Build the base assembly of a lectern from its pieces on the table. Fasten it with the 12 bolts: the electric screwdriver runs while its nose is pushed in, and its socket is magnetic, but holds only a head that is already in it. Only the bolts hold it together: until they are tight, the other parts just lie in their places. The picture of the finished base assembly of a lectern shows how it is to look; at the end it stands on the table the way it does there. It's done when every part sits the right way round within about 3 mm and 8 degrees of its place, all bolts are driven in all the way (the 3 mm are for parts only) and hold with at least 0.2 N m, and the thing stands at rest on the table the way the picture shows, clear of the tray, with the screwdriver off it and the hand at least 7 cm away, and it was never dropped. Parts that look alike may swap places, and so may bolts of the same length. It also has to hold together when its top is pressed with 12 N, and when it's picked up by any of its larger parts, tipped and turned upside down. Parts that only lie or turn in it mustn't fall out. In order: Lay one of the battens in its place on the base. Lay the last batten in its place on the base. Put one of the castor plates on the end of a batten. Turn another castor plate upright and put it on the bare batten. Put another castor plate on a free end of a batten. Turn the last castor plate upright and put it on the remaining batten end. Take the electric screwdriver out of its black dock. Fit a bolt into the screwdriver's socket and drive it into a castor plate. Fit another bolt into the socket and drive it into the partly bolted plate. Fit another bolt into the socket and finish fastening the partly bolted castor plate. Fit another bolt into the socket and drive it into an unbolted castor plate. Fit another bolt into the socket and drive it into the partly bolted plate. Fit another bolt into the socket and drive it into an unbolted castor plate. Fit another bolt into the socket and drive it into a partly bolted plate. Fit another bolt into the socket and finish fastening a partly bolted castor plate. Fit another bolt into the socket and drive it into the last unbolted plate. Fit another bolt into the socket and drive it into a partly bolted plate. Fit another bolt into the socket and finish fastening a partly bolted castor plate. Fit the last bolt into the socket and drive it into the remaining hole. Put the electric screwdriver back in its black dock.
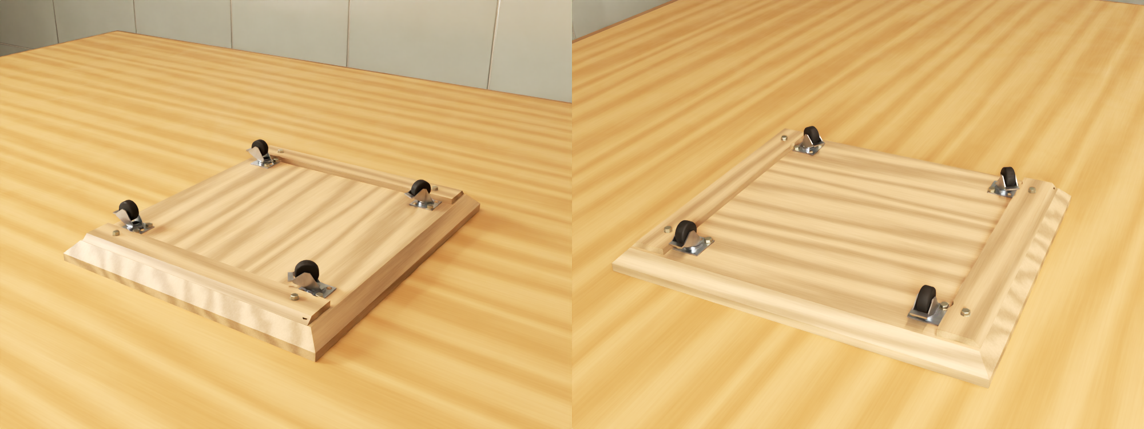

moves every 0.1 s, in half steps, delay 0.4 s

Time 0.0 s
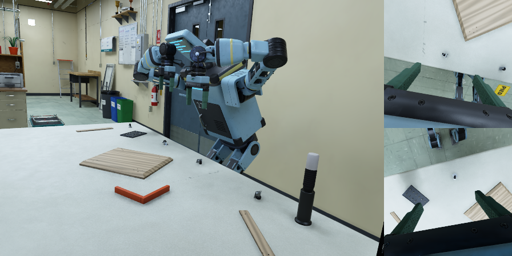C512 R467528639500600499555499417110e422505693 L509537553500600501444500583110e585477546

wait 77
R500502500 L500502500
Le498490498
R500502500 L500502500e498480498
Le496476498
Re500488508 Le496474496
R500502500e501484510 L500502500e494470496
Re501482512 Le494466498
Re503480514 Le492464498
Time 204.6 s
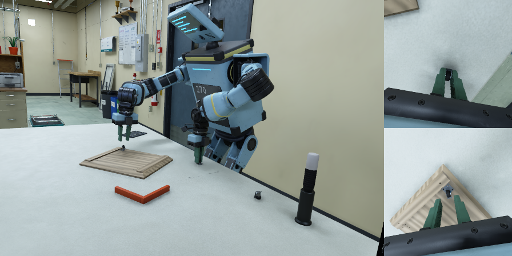C512 R425586574493600504578503562026e440528648 L516601557501600500570499572011e563508510

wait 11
L500498500
L500492500
L498484498500498500500
L488478493500490500500
L475472483500478500500
L458472468500464500500
L443474457500450500500
L431480448500438500500e474488502
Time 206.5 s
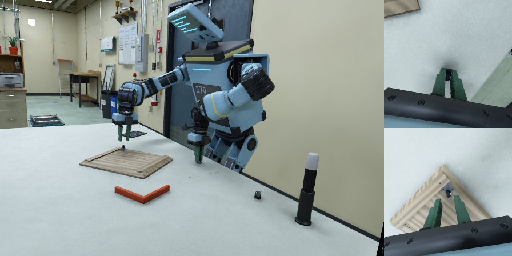C512 R425586574493600504578503562026e440528648 L515599557501600500569499573011e563507510

L423486445500432500500
L418488441500428500500
L416488441500428500500
L416486441498428500500e451498511
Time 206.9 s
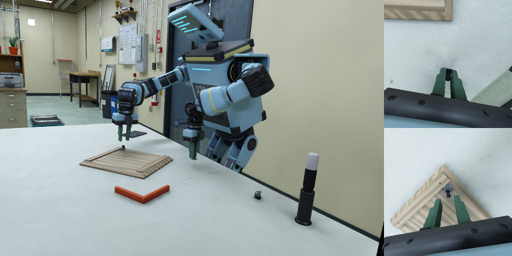C512 R425586574493600504578503562026e440528648 L505593549501600500543499590011e561504510

L416486441498428500500
L416486441498428502500
L418490441500428502500e443504517
L418486437500428502500
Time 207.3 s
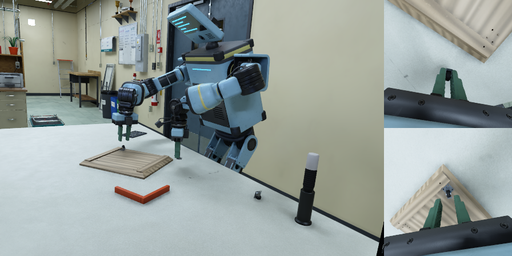C512 R425586574493600504578503562026e440528648 L487590536501600501490499599011e551504511

L420484437498428500500
L429488444498436500500
L439492454498446502500
L458494466500460500500
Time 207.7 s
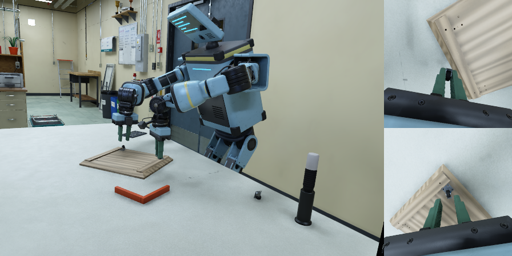C512 R426586574493600504578502562026e440528648 L469588523501600501439500579011e538505515

L473496480500474500500
L487498491498488500500
hold
L500500498
